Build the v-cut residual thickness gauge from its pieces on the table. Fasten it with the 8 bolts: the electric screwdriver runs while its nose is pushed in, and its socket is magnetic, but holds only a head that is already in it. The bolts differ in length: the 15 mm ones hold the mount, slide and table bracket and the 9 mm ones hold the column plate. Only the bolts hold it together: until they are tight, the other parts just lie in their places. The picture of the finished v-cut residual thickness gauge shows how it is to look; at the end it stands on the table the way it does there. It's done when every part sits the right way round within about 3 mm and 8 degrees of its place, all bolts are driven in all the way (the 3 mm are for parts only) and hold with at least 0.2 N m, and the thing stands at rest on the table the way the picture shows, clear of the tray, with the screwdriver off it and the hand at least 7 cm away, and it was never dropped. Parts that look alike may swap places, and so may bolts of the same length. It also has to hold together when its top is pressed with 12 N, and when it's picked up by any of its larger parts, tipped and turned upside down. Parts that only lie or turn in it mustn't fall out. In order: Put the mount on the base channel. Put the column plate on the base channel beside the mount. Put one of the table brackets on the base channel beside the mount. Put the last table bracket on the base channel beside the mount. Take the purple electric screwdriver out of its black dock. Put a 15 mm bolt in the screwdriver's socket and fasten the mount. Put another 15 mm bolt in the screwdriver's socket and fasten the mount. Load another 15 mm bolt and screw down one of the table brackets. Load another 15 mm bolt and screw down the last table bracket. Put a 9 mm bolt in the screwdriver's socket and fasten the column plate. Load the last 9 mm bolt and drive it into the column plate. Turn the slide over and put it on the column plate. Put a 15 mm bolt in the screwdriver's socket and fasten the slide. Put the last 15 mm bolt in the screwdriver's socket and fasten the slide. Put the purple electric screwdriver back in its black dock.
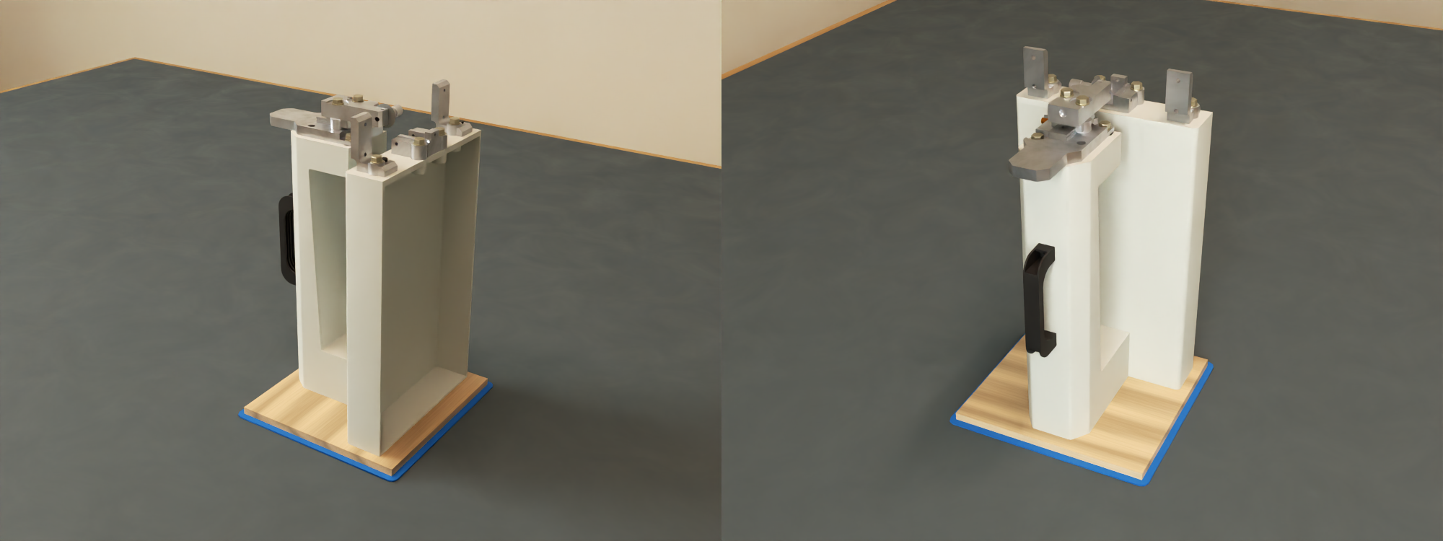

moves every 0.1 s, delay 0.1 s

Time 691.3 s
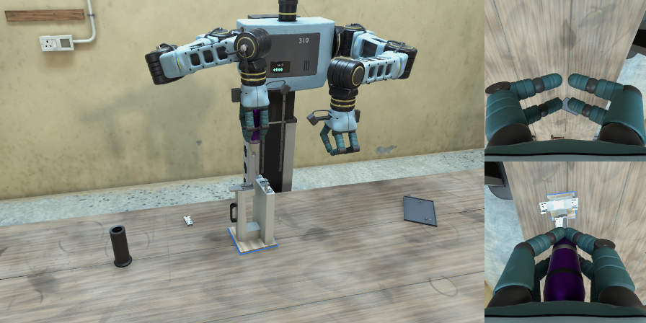C526 R509590469502600501523500403000t520494629i519505631m481509629r481490630e448555512 L566606475503600499476501597006t519511609i519489609m481489609r481511609e616556531

R501498502500500500500
hold
hold
hold
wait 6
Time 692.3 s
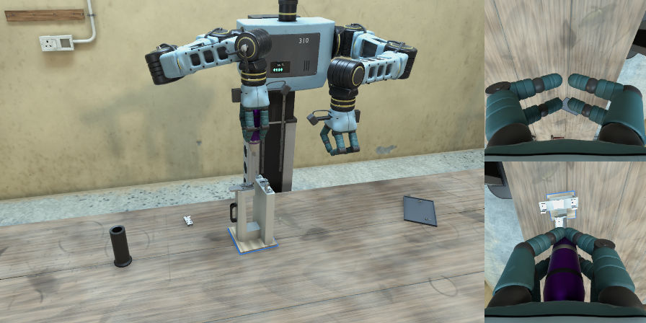C526 R509590469502600501523500403000t520494629i519505631m481509629r481490630e448555512 L566606475503600499476501597006t519511609i519489609m481489609r481511609e616556531

hold
hold
hold
hold
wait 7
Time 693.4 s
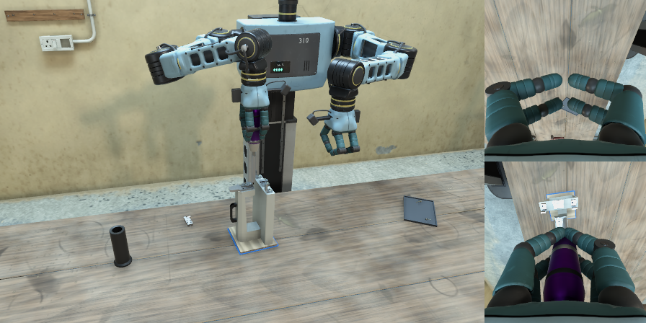C526 R509590469502600501523500403000t520494629i519505631m481509629r481490630e448555512 L566606475503600499476501597006t519511609i519489609m481489609r481511609e616556531

hold
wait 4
R500499502
R500500503
R500501503
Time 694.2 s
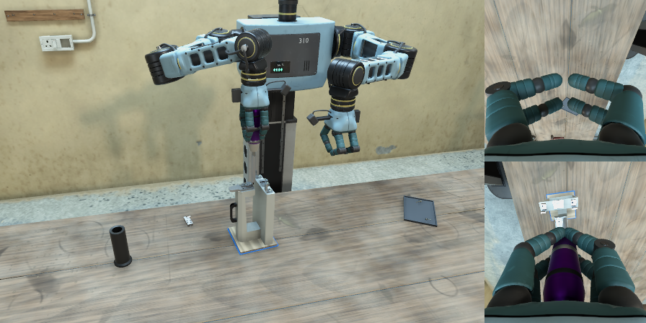C526 R509590469502600501523500403000t520494629i519505631m481509629r481490630e448555512 L566606475503600499476501597006t519511609i519489609m481489609r481511609e616556531

R500503503
R500504502
R500503502
R501501501
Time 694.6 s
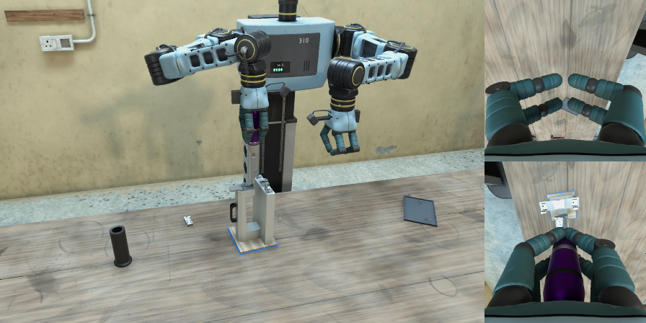C526 R508591469502600501523500403000t520494629i519505631m481509629r481490630e448555512 L566606475503600499476501597006t519511609i519489609m481489609r481511609e616556531

hold
R501499502
hold
hold
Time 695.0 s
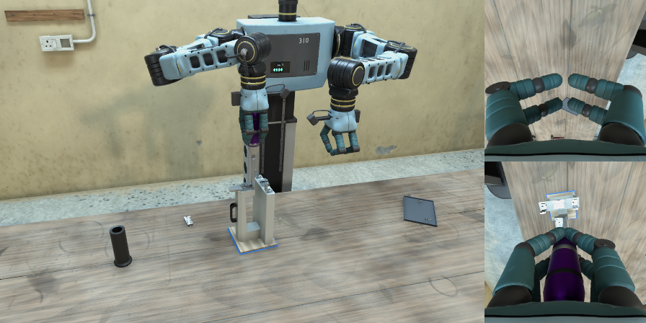C526 R508592469502600501523500403000t520494629i519505631m481509629r481490630e448556512 L566606475503600499476501597006t519511609i519489609m481489609r481511609e616556531

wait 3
R501499501
hold
R501500501
R501501502
R501502502
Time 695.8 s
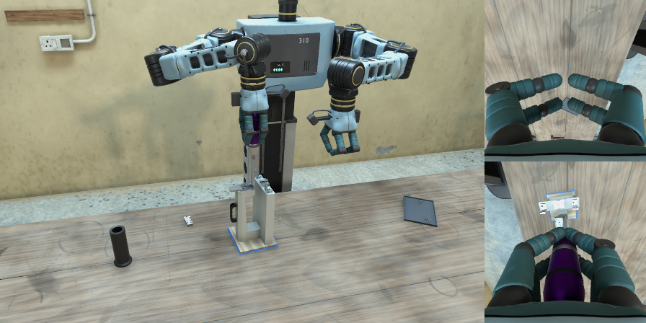C526 R508592469502600501523500403000t520494629i519505631m481509629r481490630e448556512 L566606475503600499476501597006t519511609i519489609m481489609r481511609e616556531

R501502502
R501501502
R501500502
hold
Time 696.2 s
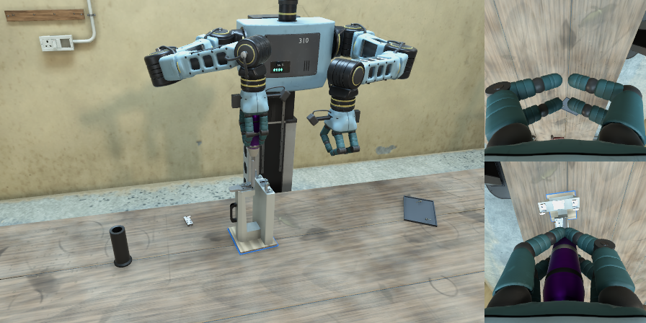C526 R508593469502600501523500403000t520494629i519505631m481509629r481490630e447556512 L566606475503600499476501597006t519511609i519489609m481489609r481511609e616556531

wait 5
R500499501
R500501502
R500502502
R501502502
R501502502
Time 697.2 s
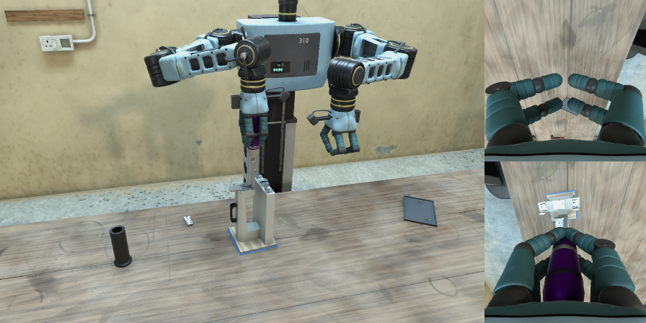C526 R508594469502600501523500403000t520494629i519505631m481509629r481490630e447557512 L566606475503600499476502597006t519511609i519489609m481489609r481511609e616556531

hold
hold
hold
hold
R501502501
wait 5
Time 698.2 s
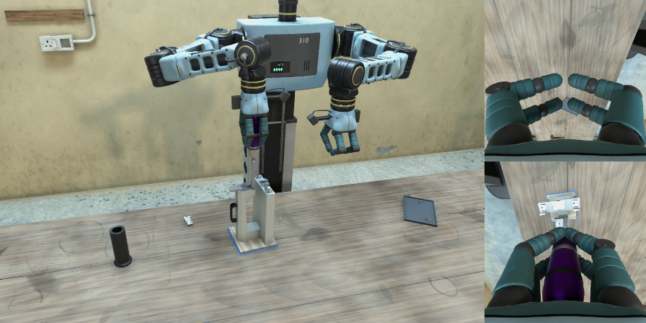C526 R508594469502600501523500403000t520494629i519505631m481509629r481490630e447557512 L566606475503600499476502597006t519511609i519489609m481489609r481511609e616556531

hold
R500502501
hold
hold
R501502501
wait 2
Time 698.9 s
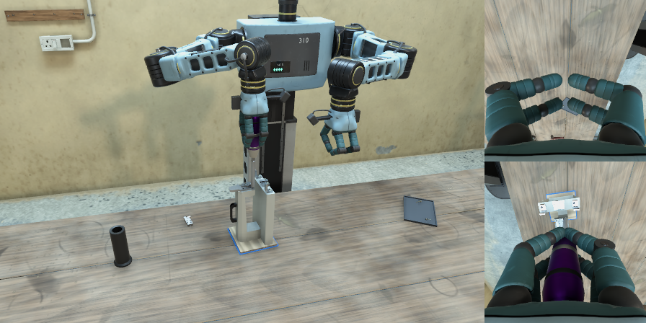C526 R508594469502600501523500403000t520494629i519505631m481509629r481490630e447557512 L566606475503600499476502597006t519511609i519489609m481489609r481511609e616556531

hold
R500503502
hold
hold
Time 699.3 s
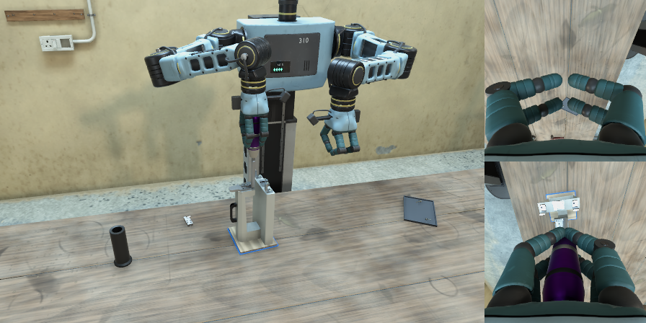C526 R508594469502600501523500403000t520494629i519505631m481509629r481490630e447557512 L566606475503600499476502597006t519511609i519489609m481489609r481511609e616556531

hold
hold
R501503501
hold
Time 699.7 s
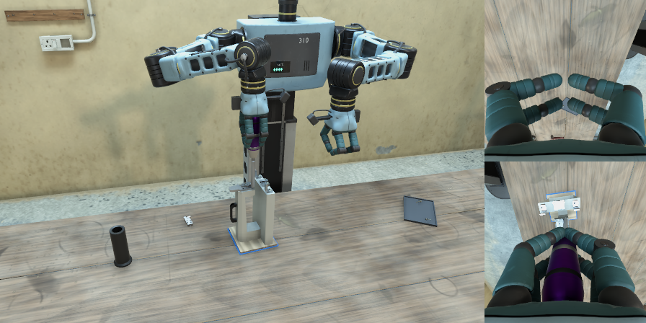C526 R508595469502600501523500403000t520494629i519505631m481509629r481490630e447557512 L566606475503600499476502597006t519511609i519489609m481489609r481511609e616556531

R500503501
hold
hold
hold
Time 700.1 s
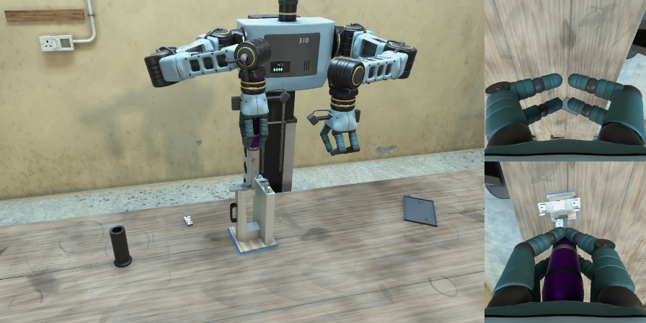C526 R508595469502600501523500403000t520494629i519505631m481509629r481490630e447557512 L566606475503600499476502597006t519511609i519489609m481489609r481511609e616556531

hold
hold
hold
R501503501
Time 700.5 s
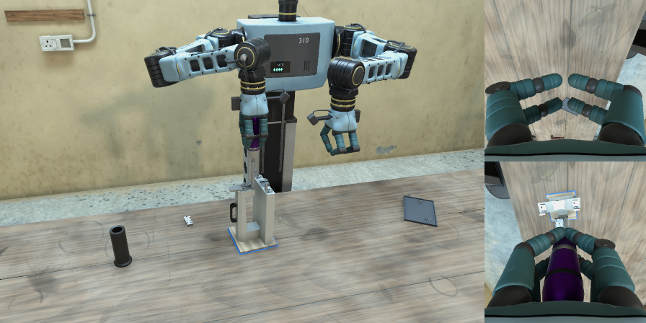C526 R508595469502600501523500403000t520494629i519505631m481509629r481490630e447557512 L566606475503600499476502597006t519511609i519489609m481489609r481511609e616556531

hold
R500503501
hold
hold
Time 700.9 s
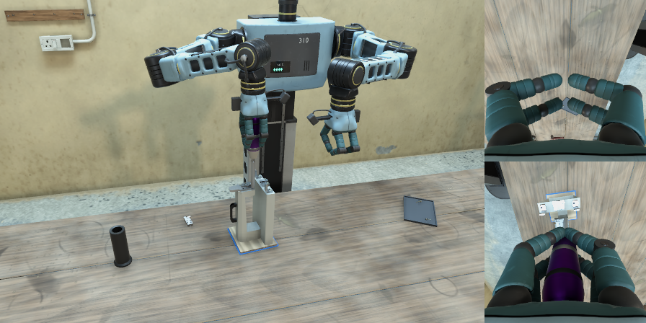C526 R508595469502600501523500403000t520494629i519505631m481509629r481490630e447557512 L566606475503600499476502597006t519511609i519489609m481489609r481511609e616556531

hold
hold
hold
hold
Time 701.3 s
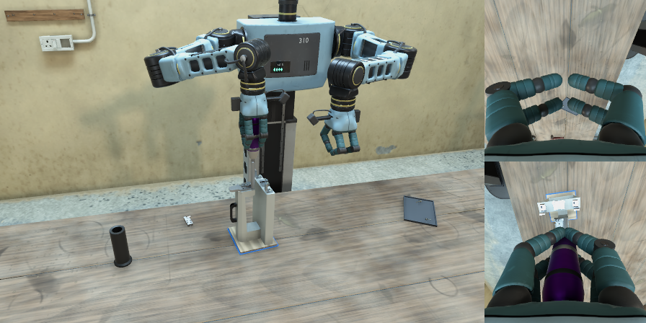C526 R508595469502600501523500403000t520494629i519505631m481509629r481490630e447557513 L566606475503600499476502597006t519511609i519489609m481489609r481511609e616556531

hold
R501502501
hold
hold
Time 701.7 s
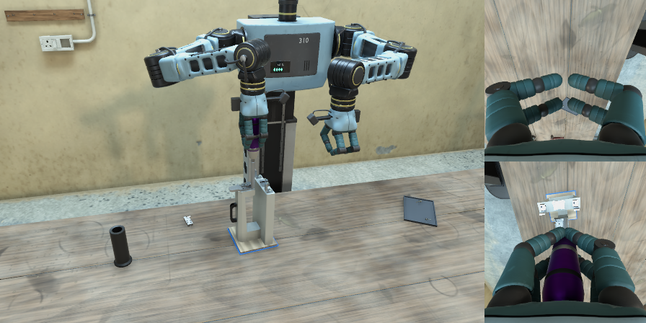C526 R508595469502600501523500403000t520494629i519505631m481509629r481490630e447557513 L566606475503600499476502597006t519511609i519489609m481489609r481511609e616556531

hold
Rr500511495
hold
hold
